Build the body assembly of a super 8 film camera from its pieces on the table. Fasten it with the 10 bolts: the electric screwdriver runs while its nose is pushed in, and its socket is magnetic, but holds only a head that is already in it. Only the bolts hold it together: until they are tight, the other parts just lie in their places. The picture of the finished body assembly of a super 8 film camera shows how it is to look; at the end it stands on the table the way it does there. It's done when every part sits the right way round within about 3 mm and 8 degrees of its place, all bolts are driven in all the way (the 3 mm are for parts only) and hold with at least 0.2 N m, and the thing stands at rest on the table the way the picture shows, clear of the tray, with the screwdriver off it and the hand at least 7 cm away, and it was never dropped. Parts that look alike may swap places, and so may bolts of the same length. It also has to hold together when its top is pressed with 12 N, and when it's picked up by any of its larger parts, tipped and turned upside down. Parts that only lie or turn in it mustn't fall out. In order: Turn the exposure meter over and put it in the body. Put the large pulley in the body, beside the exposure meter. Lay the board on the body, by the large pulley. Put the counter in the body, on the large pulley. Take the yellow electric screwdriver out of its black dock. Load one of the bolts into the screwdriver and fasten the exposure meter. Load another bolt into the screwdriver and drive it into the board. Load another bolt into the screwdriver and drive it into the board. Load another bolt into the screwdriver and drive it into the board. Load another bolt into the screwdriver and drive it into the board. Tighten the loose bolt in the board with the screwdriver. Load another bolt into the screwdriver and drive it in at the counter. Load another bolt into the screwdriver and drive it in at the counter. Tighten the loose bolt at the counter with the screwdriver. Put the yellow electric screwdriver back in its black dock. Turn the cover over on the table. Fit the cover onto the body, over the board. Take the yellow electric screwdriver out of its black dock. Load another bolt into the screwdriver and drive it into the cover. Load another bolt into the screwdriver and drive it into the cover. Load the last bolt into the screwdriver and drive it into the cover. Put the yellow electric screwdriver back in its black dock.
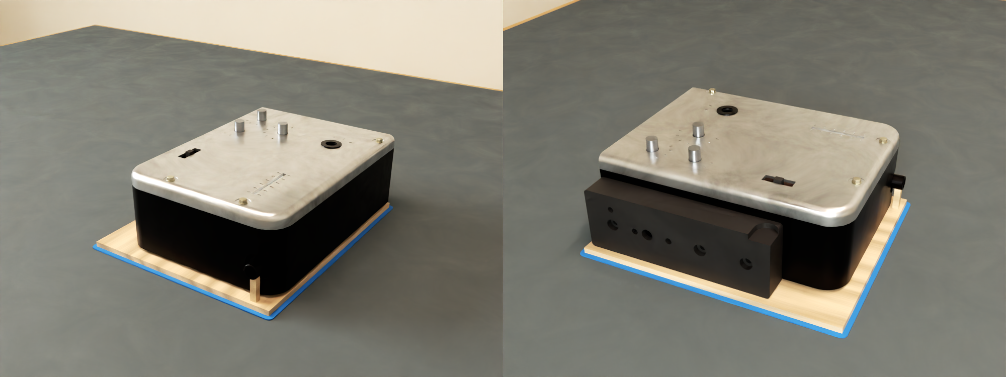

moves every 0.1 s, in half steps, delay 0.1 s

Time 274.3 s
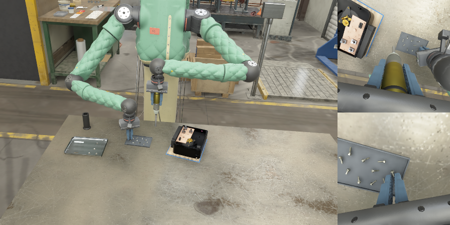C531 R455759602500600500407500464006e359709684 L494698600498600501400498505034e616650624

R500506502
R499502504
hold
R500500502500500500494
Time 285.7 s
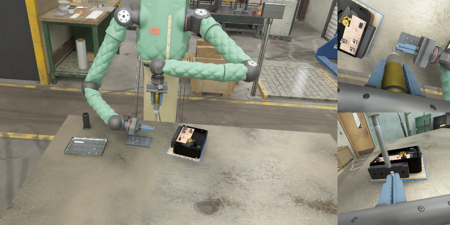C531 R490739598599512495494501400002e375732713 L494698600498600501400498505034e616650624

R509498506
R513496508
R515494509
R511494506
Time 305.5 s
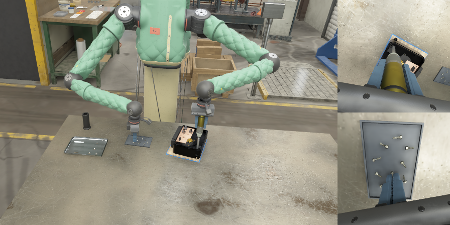C531 R463761599500600499512499401002e360703674 L552712569498600501400498505034e650646647

hold
L500504502
hold
hold
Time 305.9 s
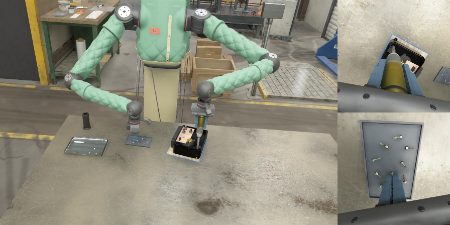C531 R463761599500600499512499401002e360703674 L552712569498600501400498505034e650646647

L497504504
hold
L500506502
hold
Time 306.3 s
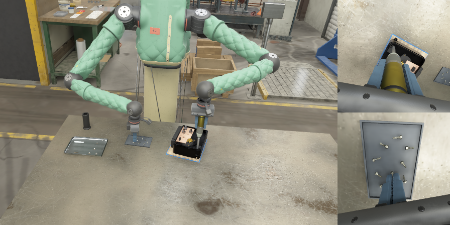C531 R463761599500600499512499401002e360703674 L552712569498600501400498505034e650646647

L500504502
hold
hold
hold
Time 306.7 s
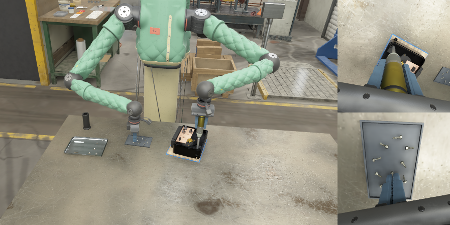C531 R463761599500600499512499401002e360703674 L552712569498600501400498505034e650646647

hold
Le477598516
hold
L501504506
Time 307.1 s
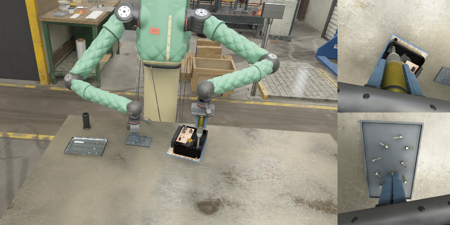C531 R463761599500600499512499401002e360703674 L552712568498600501400498506034e649651648

L499496504
L497496504
L497496504
hold
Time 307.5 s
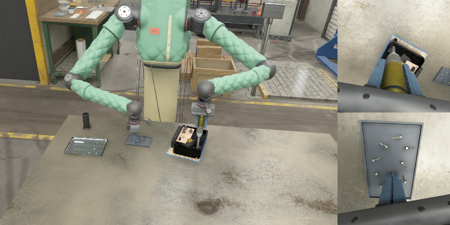C531 R463761599500600499512499401002e360703674 L552711568498600500400498505034e648658650

hold
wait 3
L498498502
L498496502
hold
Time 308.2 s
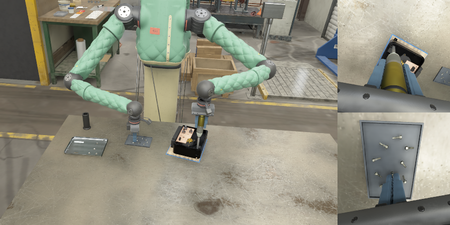C531 R463761599500600499512499401002e360703674 L552711568498600500400498505034e649658650

L495494503
hold
L497496506
hold
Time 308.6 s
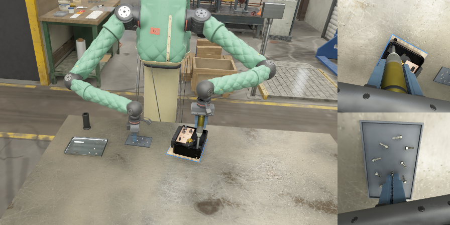C531 R463761599500600500512499401002e360703674 L552711569499600500400498505034e648658650

L499494506
L499494504
L501496504
L502496502
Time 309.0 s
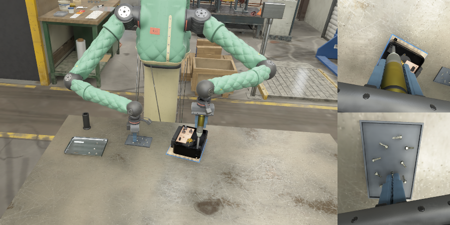C531 R463761599500600499512499401002e360703674 L552711569498600500400498505034e649658651

hold
L500496500
hold
L498496502
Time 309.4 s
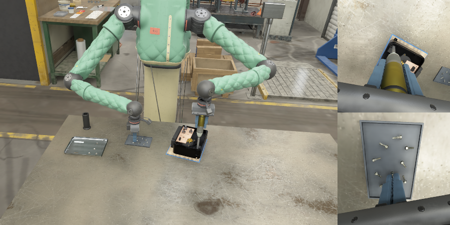C531 R463761599500600499512499401002e360703674 L553711568498600500400498505034e649658651

L496496501
hold
L497496504
hold
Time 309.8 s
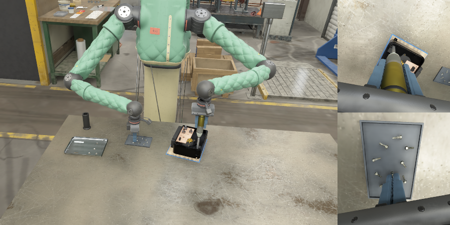C531 R463761599500600499512499401002e360703674 L552711568498600501400498505034e648658650

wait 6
L497500504
L497502506
L497504506
L499504504
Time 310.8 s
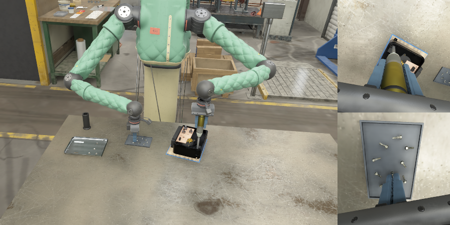C531 R463761599500600499512499401002e360703674 L552711569498600500400498505034e648658650

hold
L499504504
L497506504
hold
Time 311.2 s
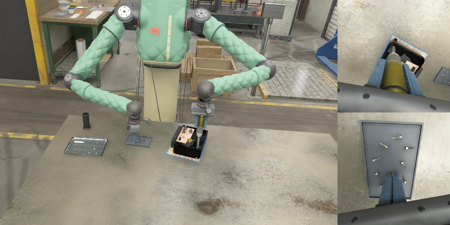C531 R463761599500600499512499401002e360703674 L552712569498600500400498505034e649658651

hold
L499504504
hold
L497506504
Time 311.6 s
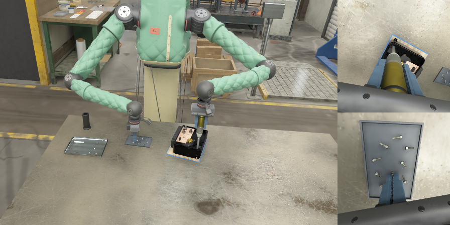C531 R463761599500600499512499401002e360703674 L552712569498600500400498505034e648658650

hold
hold
L499504504
hold
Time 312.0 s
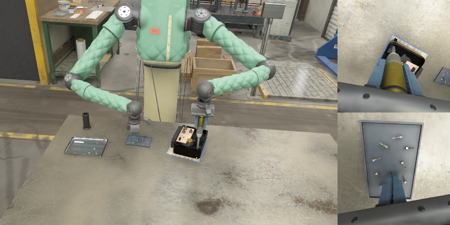C531 R463761599500600499512499401002e360703674 L552712569498600500400498505034e648658650

hold
hold
hold
hold
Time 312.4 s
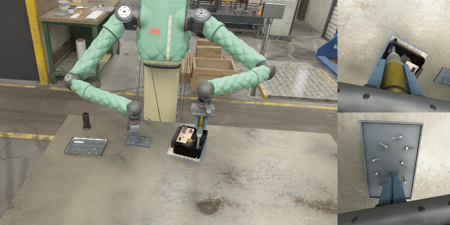C531 R463761599500600499512499401002e360703674 L552712569498600500400498505034e648658651

hold
hold
L499506504
hold
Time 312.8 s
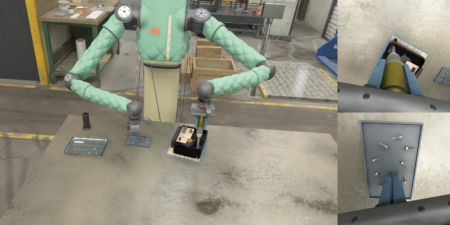C531 R463761599500600499512499401002e360703674 L552713569498600500400498505034e648658651

hold
hold
hold
L497506504
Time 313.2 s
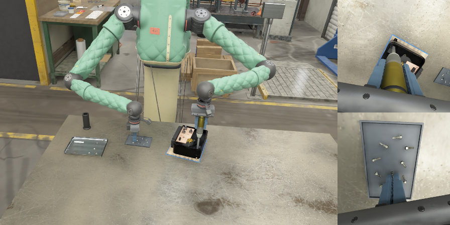C531 R463761599500600499512499401002e360703674 L552713569498600500400498505034e648658651

hold
hold
L499504504
hold
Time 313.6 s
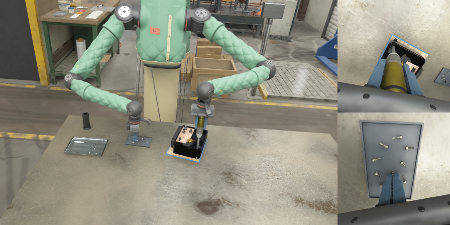C531 R463761599500600499512499401002e360703674 L552713569498600500400498505034e648659651

L499506504
hold
hold
hold
